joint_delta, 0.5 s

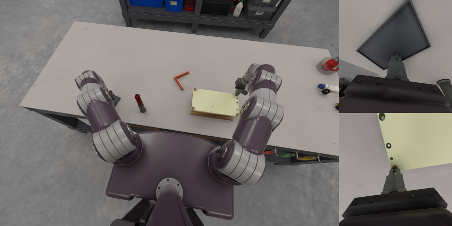R joints 19 77 16 39 -1 46 -18, 575 -369 116, 2 -3 -100, 0 100 -3, 5. L joints 43 90 11 44 -5 47 166, 381 500 18, -20 -10 -97, 42 -91 1, 2. Torso joints 838. Base. Camera 2 10 930, 39 6 -92, 16 -99 0

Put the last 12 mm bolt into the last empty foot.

R500502500499499500501527 L500501500499500500500498 B500500500
